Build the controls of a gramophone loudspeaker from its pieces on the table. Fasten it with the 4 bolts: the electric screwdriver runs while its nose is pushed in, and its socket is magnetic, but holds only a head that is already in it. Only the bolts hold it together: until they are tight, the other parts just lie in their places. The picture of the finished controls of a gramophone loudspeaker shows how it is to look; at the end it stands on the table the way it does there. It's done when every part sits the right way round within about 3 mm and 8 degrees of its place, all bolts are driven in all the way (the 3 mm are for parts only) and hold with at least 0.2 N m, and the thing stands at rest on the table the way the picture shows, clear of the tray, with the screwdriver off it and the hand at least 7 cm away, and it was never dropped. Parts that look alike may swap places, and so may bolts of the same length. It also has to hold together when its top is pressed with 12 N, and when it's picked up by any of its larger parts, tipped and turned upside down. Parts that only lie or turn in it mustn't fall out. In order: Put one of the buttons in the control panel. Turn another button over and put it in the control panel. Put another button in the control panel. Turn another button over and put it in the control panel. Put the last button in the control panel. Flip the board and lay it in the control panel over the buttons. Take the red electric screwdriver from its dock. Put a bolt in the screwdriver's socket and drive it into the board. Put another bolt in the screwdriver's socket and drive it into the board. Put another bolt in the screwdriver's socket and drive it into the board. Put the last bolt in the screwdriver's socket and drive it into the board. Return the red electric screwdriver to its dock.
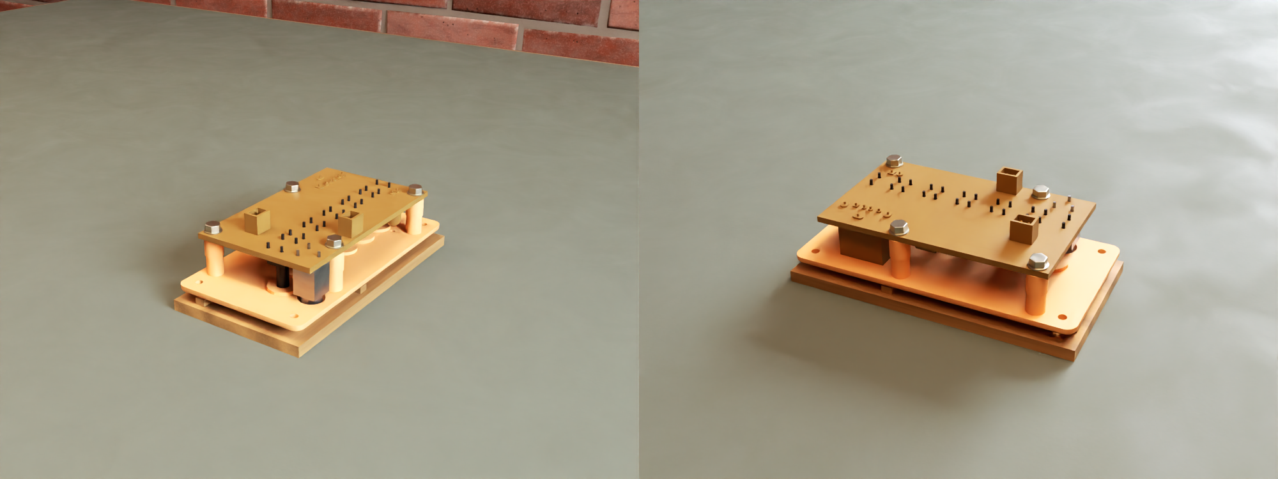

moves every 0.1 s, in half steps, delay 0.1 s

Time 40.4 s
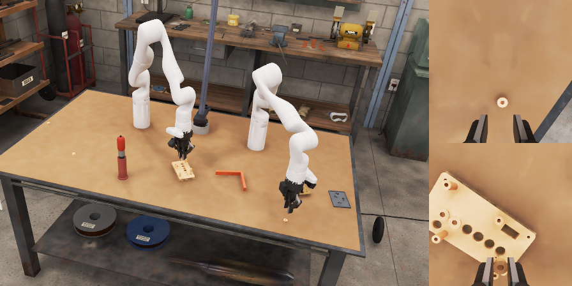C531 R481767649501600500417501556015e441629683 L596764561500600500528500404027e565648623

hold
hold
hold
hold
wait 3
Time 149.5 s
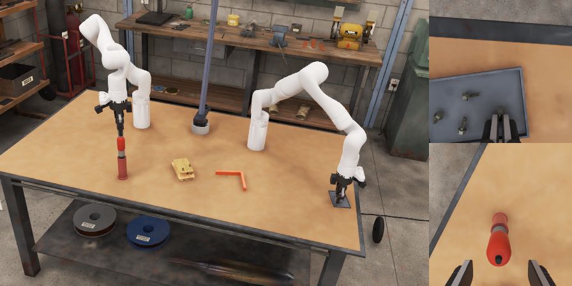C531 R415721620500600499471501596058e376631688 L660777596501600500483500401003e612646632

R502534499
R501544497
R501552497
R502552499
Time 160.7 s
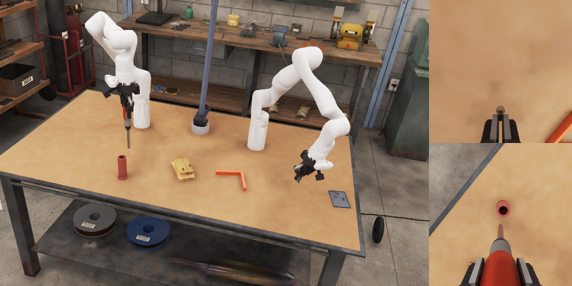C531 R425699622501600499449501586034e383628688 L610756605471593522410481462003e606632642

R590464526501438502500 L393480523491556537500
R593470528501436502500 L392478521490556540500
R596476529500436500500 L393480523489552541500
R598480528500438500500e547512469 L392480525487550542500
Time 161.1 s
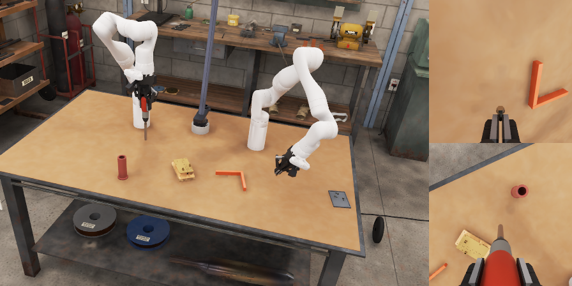C531 R443691628501600500416501554034e392627685 L587752610459585532410456503003e607632642

R596484529502440499500 L392480525483550544500
R592486529500442500500 L394480524482548546500
R577492527500450500500 L391482523482546546500
R563496521500460500500 L390482520480544547500
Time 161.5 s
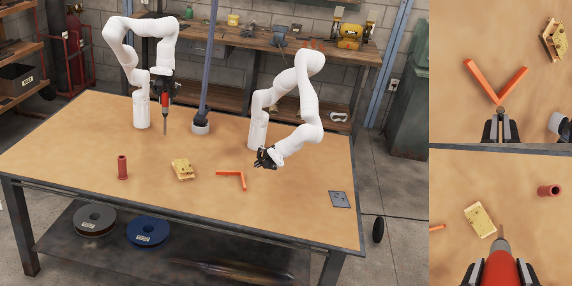C531 R463688634501600500401501512034e403629678 L564748615447575540436434539003e609635640

R544500512500472500500 L387482519479542548500
R528500508500482500500 L391484522477538549500
R512500503499492498500 L389484522476536552500
L392486521474534552500
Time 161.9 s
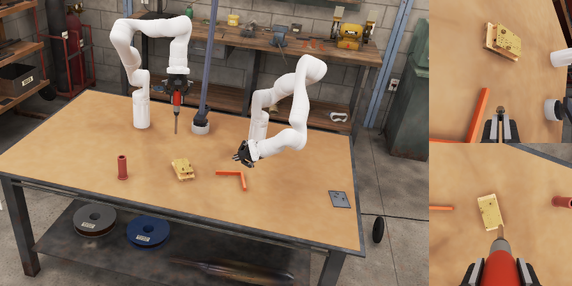C531 R474688637500600500401500489034e410631676 L540744620438562548478427565003e610641635

R500498500 L393486523472532553500
L393486523471530554500
R500498500 L391486523471528554500
L393488523469524555500
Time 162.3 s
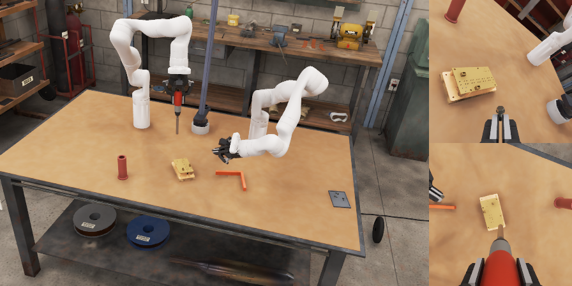C531 R474688637501600500401501488034e410631676 L517741625430546554523442578003e612652626

L395488522469522555500
L397490521470518552500
L402494523473514546500
L414498524478510537500
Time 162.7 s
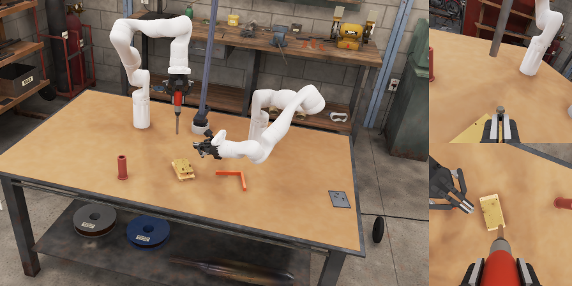C531 R474688637501600500401501488034e410631676 L495738630425530559554476581003e610669616

L432502524484506527500
L448504521491504518500
L466506516
L480506510499500503500
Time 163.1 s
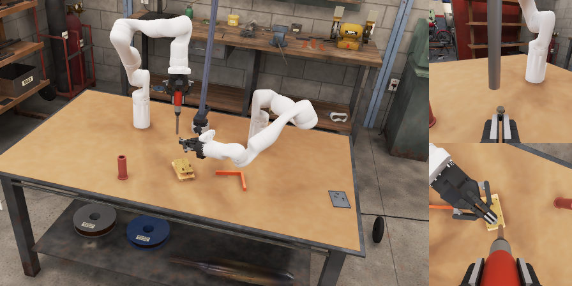C531 R474688637501600500401501488034e410631676 L480738635424521561562499578003e605682609

L493506503
hold
L500500500
hold
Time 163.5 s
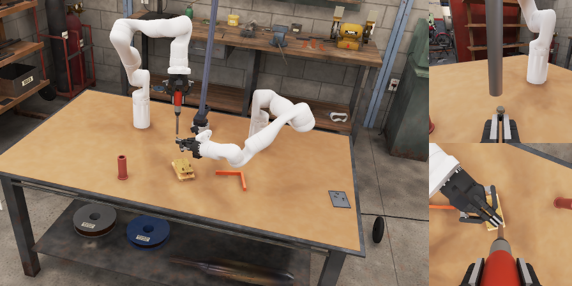C531 R474688637501600500401501488034e410631676 L477739637423521561562500578003e603683608

hold
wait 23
R499502503
R498510505
R498516505
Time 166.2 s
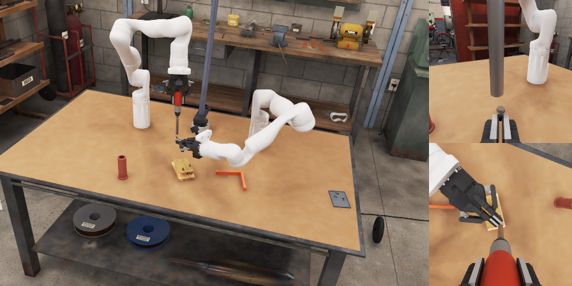C531 R474688638501600500401501488034e410631676 L477739637423521561562500578003e603683608

R498518505
R499516503
R501510502
R502506499
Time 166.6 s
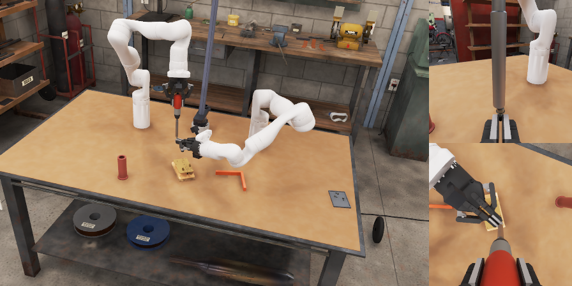C531 R474692638501600500401501488034e408631676 L477739637423521561562500578003e603683609

hold
R500502500500510500500
R500500500500526500500 L500498500
R500500500500536500500
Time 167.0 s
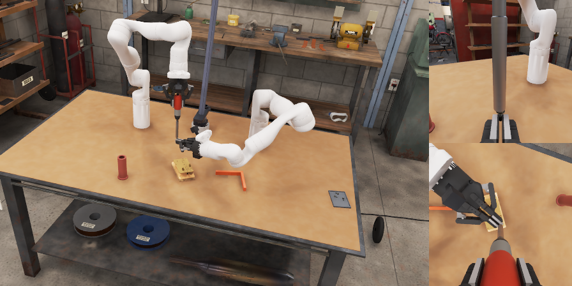C531 R474693638501600500400501493034e408631676 L477739637423521561562500578003e603683608

R501500502500540500500
R501500502500540500500
R501500502500538500500e502496504
R500500500500538500500
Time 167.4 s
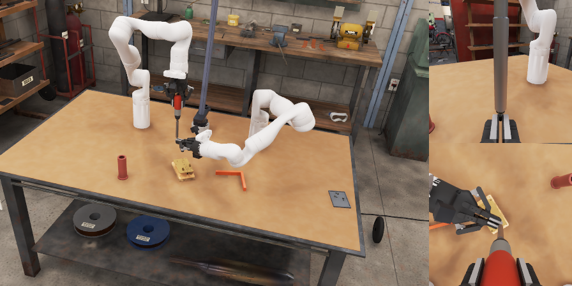C531 R474693639501600500403501522034e409629678 L477739637423521561562500578003e603683609

R499502498502540499500
R499502498502540499500
R500500500500538500500
R501500502498538501500
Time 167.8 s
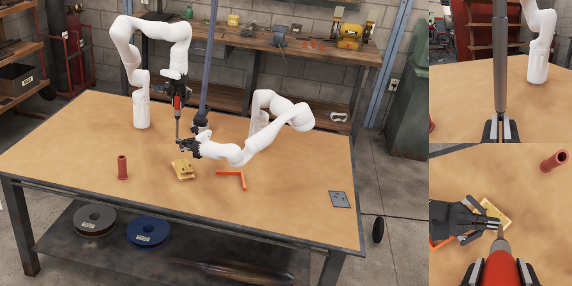C531 R474693638501600500413501550034e410628679 L477739637423521561562500578003e603683609

R500502500500538500500
R500502500500538500500
R500500500500540500500
R501500502500540500500
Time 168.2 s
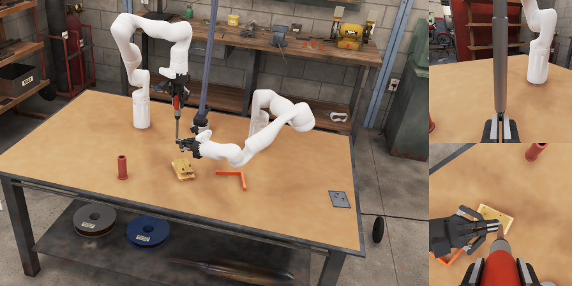C531 R474693638501600500431500572034e411626682 L477739637423521561562500578002e603683609

R500500500500538500500
R500500500500516500500
R500500500500484500500
R500500500500466500500
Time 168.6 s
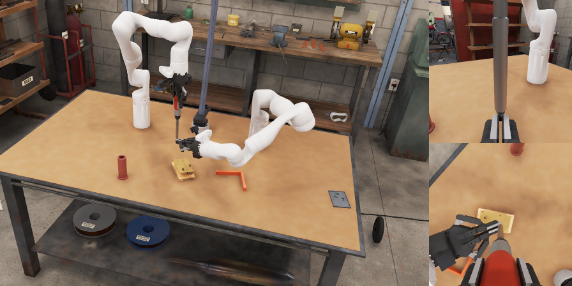C531 R475693639500600500445501583034e412624684 L477739637423521561562500578002e603683609

R500502500502464499500
R500502500502464499500
R500502500500466500500
R500502500500476500500
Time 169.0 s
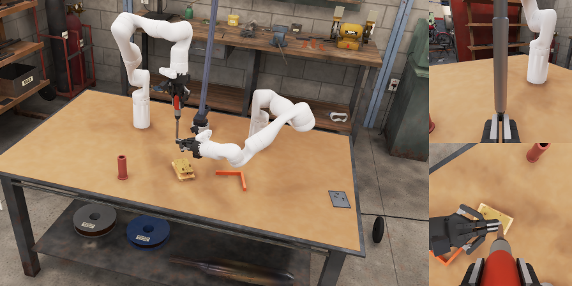C531 R475693639501600500425501566034e411625682 L477739637423521561562500578003e603683609

Re494506492
hold
hold
R500500500
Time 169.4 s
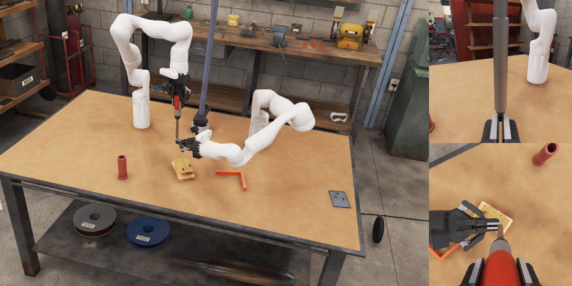C531 R474693639501600500420501560034e410626681 L477739637423521561562500578003e603683609

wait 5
R500502500500516500500e506490513
R500500500500546500500e520472537
R500500500500542500500e523472538
R501498502500504500500
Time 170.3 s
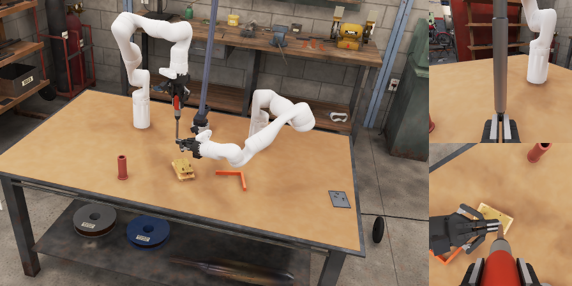C531 R474693639501600500430500572034e412624684 L477739637423521561562500578003e603683608

R501500502500472500500
R500500500500462500500
R499500498502460499500
R497500499502460499500
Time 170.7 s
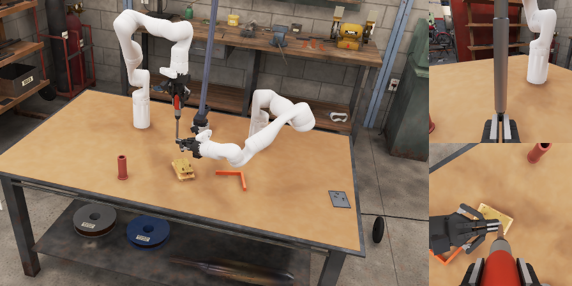C531 R475693639500600499423501564034e413623686 L477738636423521561562500578003e603683609

R500500500500460500500
R500500500500462500500
R500502500500462500500
R500500500500462500500
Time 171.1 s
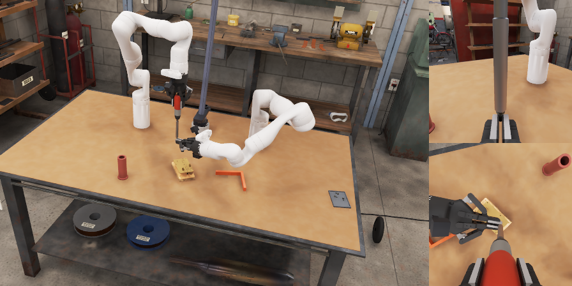C531 R474693639501600500408501539034e412624684 L477738636423521561562500578003e603683609

R500500500500460500500
R502500499500460500500
R500500500500462500500
R500500500500462500500
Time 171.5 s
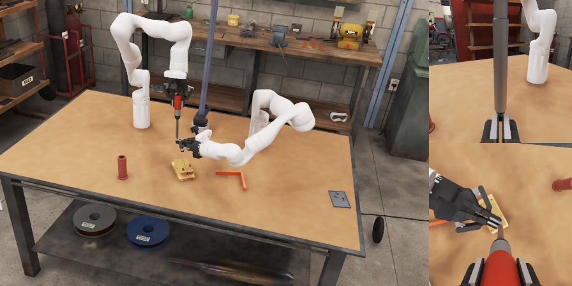C531 R474693638501600500401501510034e410626682 L477739636423521561562500578003e603683609

R500500500500462500500
R500498500500462500500
hold
R502496499500508500500
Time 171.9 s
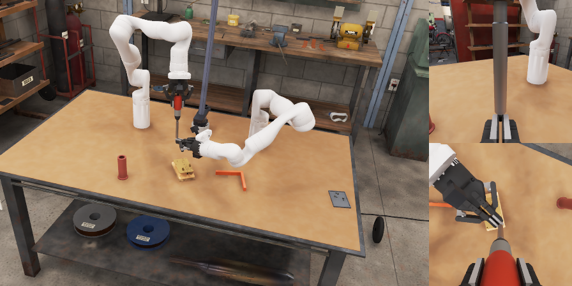C531 R474693638501600500402501482034e409627680 L477738637423521561562500578003e603683609

R502496499500530500500
R501496502500538500500
R501496502500536500500
R500498500500534500500
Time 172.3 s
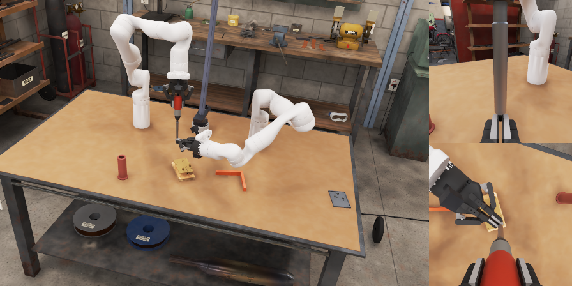C531 R474693638501600500400501497034e410626681 L477738637423521561562500578003e603683609

R500498500500526500500
hold
hold
R500496500500500500500
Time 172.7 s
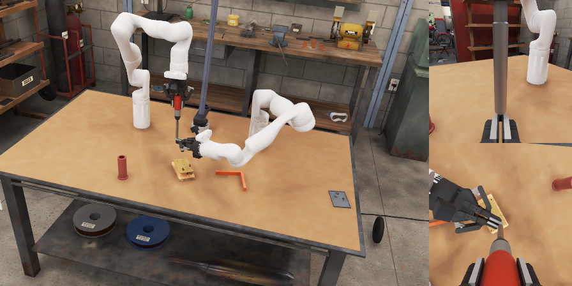C531 R474693639501600500401501515034e411625682 L477738637423521561562500578003e603683609

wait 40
L500502500499500498514
hold
hold
hold
